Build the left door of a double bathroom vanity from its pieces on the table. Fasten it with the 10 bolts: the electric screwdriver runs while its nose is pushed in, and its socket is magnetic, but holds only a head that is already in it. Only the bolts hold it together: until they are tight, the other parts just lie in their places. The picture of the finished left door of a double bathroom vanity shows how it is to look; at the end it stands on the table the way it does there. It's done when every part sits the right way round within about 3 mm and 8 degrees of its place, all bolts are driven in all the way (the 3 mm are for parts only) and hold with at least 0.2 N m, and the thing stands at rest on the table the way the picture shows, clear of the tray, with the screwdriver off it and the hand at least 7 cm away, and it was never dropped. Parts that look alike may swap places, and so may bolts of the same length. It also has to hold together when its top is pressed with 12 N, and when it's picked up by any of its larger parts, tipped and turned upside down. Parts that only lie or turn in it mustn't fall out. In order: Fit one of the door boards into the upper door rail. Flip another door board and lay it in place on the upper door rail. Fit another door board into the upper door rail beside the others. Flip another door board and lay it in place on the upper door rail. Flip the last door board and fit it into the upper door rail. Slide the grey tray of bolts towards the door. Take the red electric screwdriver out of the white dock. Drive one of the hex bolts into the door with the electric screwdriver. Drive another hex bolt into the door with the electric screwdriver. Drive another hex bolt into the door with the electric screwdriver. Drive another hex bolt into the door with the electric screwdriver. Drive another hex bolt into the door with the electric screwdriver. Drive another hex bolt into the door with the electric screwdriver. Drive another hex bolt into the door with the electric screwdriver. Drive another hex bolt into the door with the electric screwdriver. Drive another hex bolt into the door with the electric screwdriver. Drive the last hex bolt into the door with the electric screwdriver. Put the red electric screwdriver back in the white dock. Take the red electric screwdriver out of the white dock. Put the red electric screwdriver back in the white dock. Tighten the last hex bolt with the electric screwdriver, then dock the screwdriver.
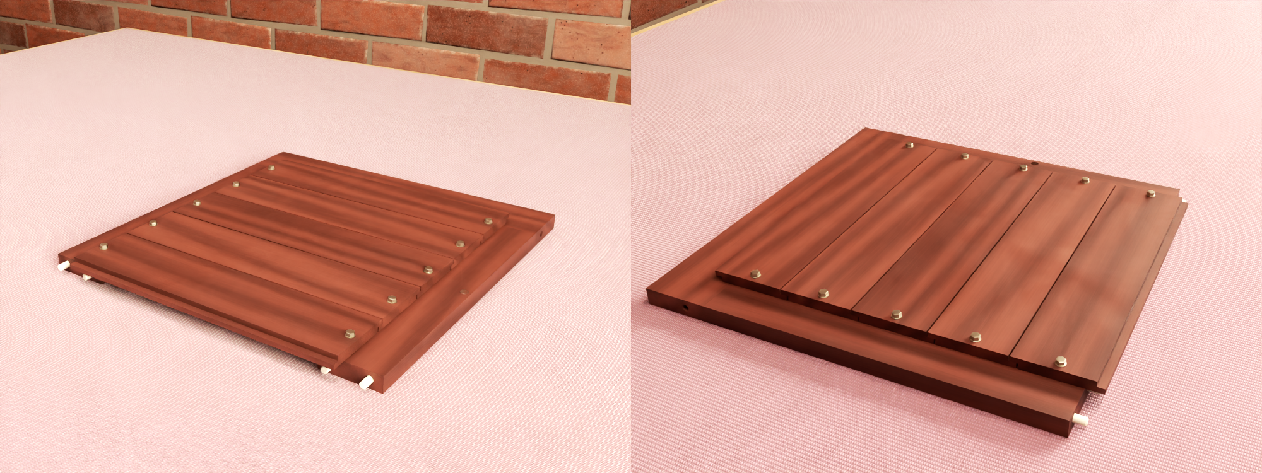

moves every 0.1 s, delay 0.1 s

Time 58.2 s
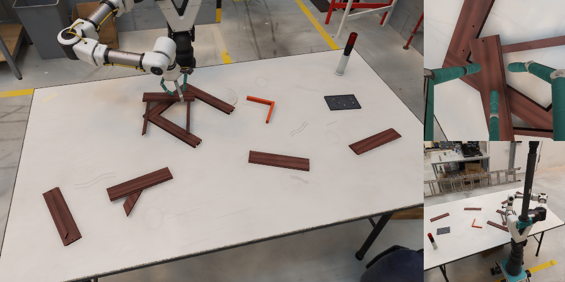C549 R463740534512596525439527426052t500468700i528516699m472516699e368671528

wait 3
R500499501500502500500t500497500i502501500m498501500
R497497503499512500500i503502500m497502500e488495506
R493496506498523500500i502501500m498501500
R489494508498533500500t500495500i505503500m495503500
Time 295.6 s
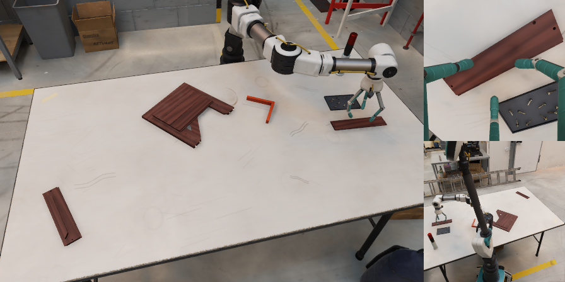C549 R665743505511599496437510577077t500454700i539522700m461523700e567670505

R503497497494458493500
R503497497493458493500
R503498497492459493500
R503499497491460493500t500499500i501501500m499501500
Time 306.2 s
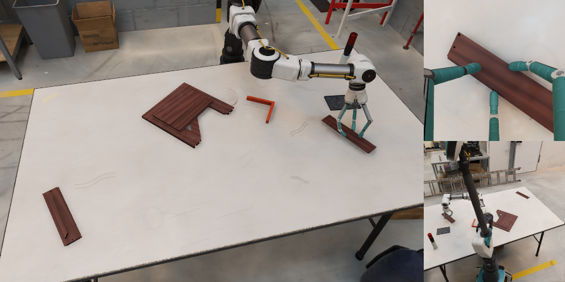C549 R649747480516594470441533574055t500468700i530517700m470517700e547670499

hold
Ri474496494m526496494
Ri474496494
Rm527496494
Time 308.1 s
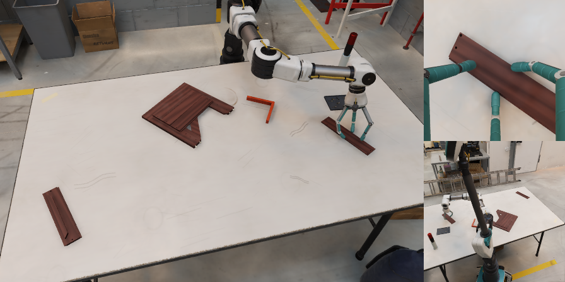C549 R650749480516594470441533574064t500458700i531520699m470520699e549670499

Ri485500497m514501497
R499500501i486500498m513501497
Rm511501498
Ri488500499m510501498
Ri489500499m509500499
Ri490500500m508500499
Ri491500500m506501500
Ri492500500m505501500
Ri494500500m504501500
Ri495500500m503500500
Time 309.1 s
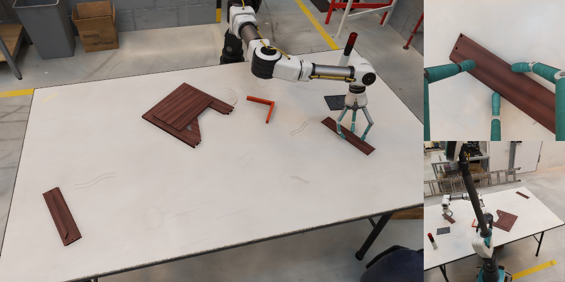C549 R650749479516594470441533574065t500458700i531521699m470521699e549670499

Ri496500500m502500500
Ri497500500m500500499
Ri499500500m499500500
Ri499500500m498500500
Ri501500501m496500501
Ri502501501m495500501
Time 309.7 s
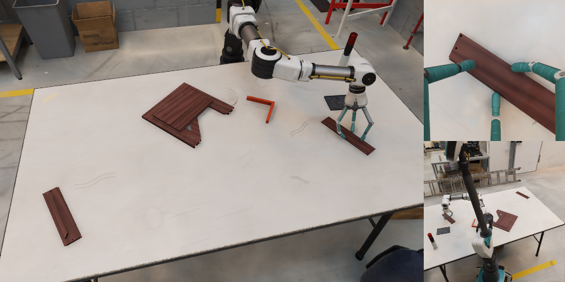C549 R650749479516594470441533574065t500458700i531521699m469521699e549670499

Ri503501501
Ri503501500
Rt500498500i505502500m497501500
Ri506502500m496502500
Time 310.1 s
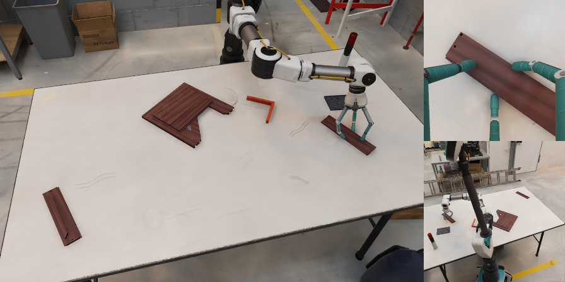C549 R650749479516594470441533574069t500458700i533521699m465521700e549670499

Ri504501500m495502500
hold
Rm495502500
hold
Rm496503500
hold
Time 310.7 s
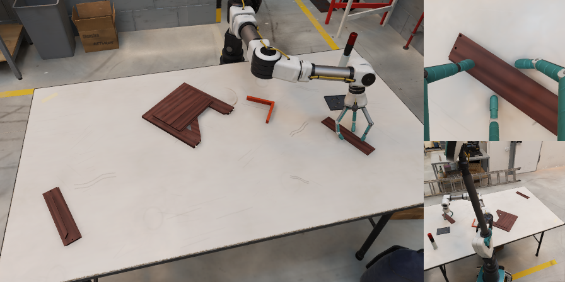C549 R650749479516594471441533574076t500456700i539523699m461521699e548670499

Rm497503501
hold
Rm497503501
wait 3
Rm497504501
R500499501
R500492501
R500484501t500497500i501501500m495505501
R500476502
R500472502t500498500m500499500
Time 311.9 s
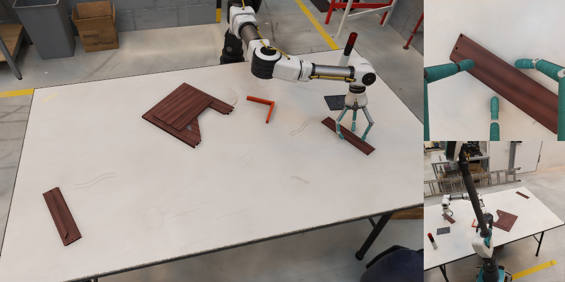C549 R650748479516594471441533574079t500455700i539523699m459525700e548670499

R499478502i501500500m502497499
R500487501m503497499
hold
hold
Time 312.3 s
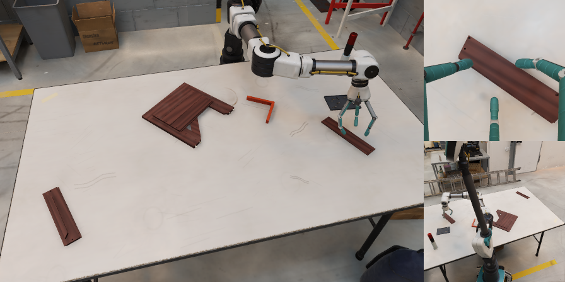C549 R650741480516594470441533574080t500454700i540523699m459524699e548668499

hold
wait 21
R499498502501504500500
R500498503505514498500
R501499504508524497500
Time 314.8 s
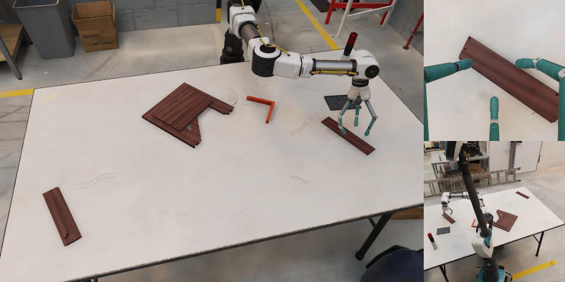C549 R650741479516594470441533574080t500454700i540523699m460523699e548668499

R501500505511533496500
R501500506511538496500
R501500507511540496500
R501499507511541496500
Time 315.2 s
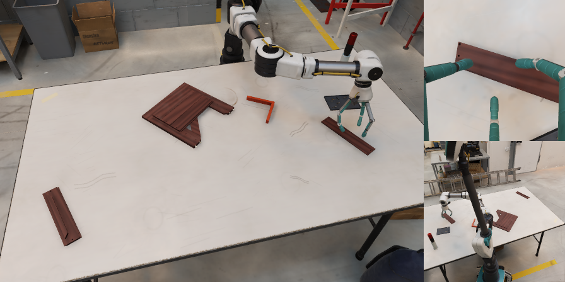C549 R650741481510597477474525593080t500454700i540523699m460523699e553669500

R501500506510541497500
R501500506510542498500e516501505
R501500506509542499500
R501500506509542500500
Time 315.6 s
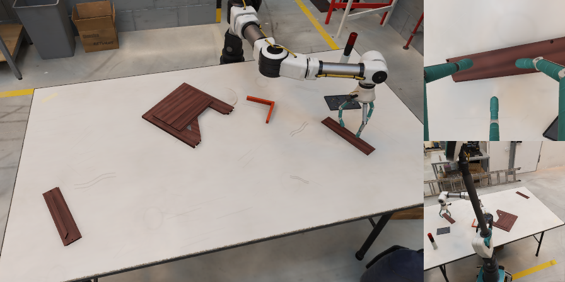C549 R650742483505598484514516598080t500454700i540523699m460523699e556669501

R501500507508542501500
R501501506507541502500t500502500i497498500m503498500
R502500506506539502500t500507499i491495499m509495499
R501499505505534502500t500501500i499500500m501500500
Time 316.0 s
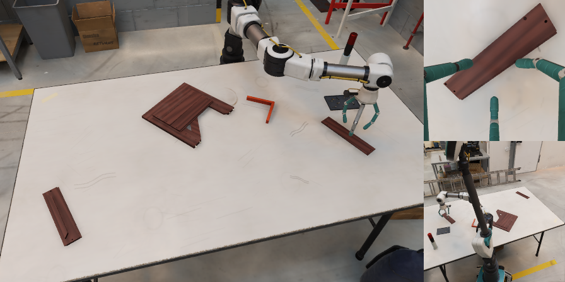C549 R650743485499600492557507582079t500454700i539523699m460523699e561670503

R500499504503522501500i503502500m497502500
hold
hold
R499498502500501500500
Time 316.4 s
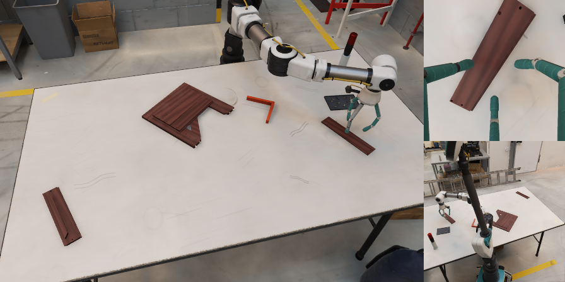C549 R650743486496600497579505562077t500455700i539523699m461523699e564670504

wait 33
R499499501
R500506501
R500515501501500499500
R500519501
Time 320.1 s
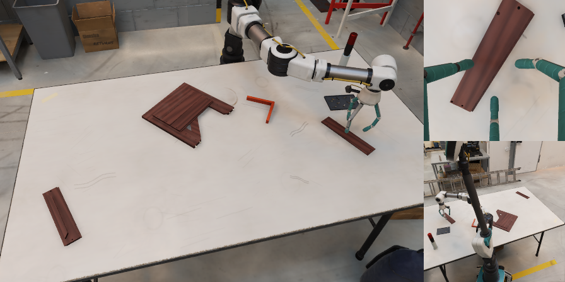C549 R650743486496600497579505561077t500455700i539523699m461523699e564670504

R500517501
R499511501
R499507501
R499505501
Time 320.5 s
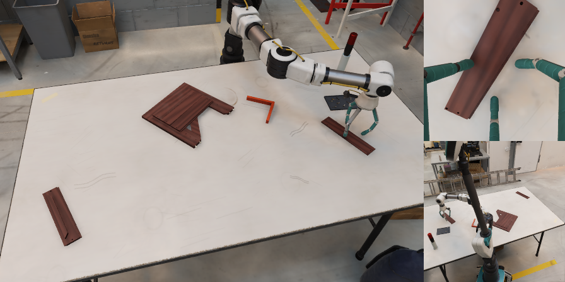C549 R651749486497600498579504561077t500455700i539523699m461523699e564673504

R498503500500500499500
R498503500501500499500
R497504499
hold
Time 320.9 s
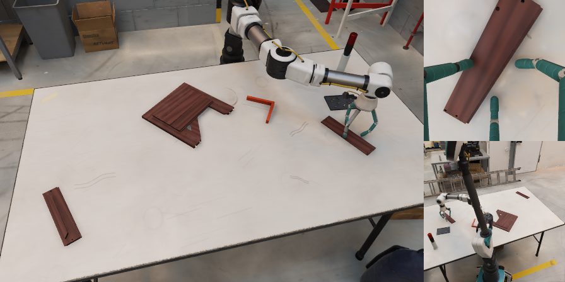C549 R650750486497600498579503561078t500454699i539523699m461523699e563674504

R498502500
hold
hold
hold
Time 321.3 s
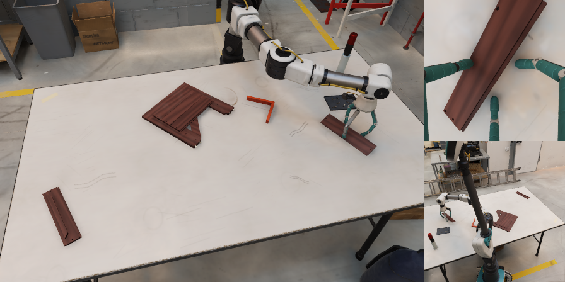C549 R650751485497600499579503561078t500454699i539523699m461523699e563674504

hold
Rt500502500
hold
hold
hold
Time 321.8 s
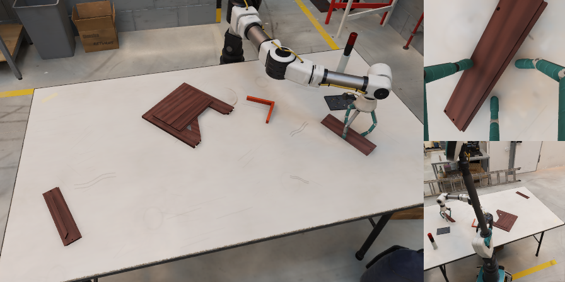C549 R650751485497600499579503561078t500454699i539523699m461523699e563674504

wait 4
Rt500503500
Rt500503501
hold
hold
hold
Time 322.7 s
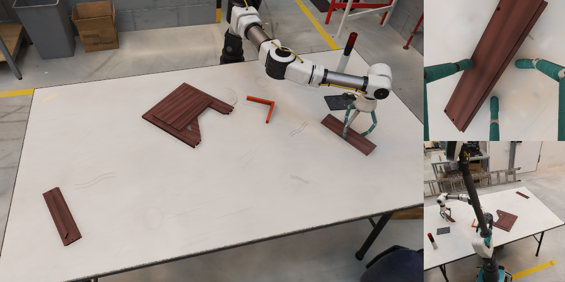C549 R650751485497600499579503561078t500454700i539523699m461523699e563674504

hold
hold
Rt500503500
hold
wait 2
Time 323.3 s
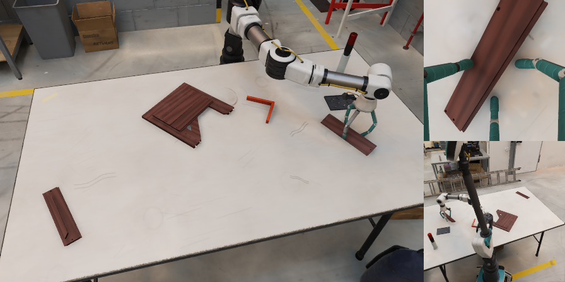C549 R650751485497600499579503561078t500455700i539523699m461523699e563674504

hold
hold
Rt500503499
hold
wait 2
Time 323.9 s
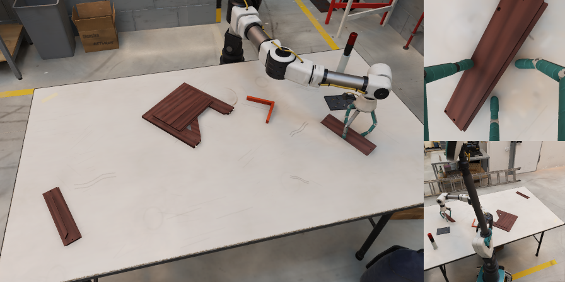C549 R650751485497600499579503561078t500455699i539523699m461523699e563674504

hold
hold
Rt500502501
R498501501
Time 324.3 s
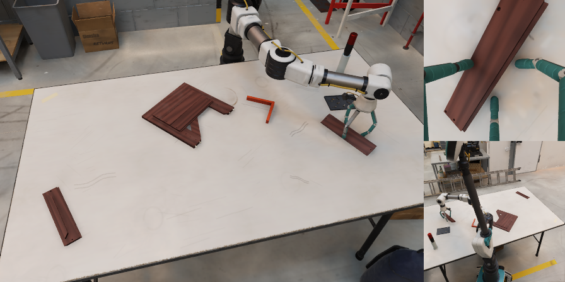C549 R650751485497600499579503561078t500455699i539523699m461523699e563674504

R497501499t500501500i498499500m502499500
R496501498t500506500i493496500m507496500
R496501498t500507499i491494499m509494499
R496500499
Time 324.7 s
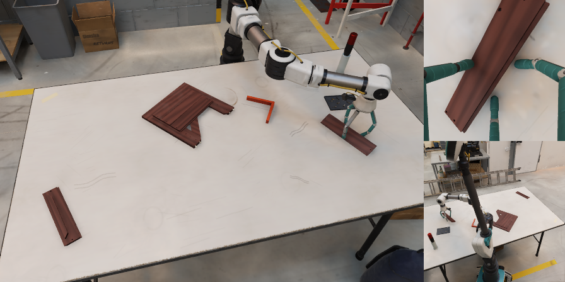C549 R649751485497600499579503561073t500456699i537521699m463521699e562674503

R496500499
R496500499i499500500m501500500
R496499499t500508500i494497500m506497500
R495499498t500508500i493496500m507496500
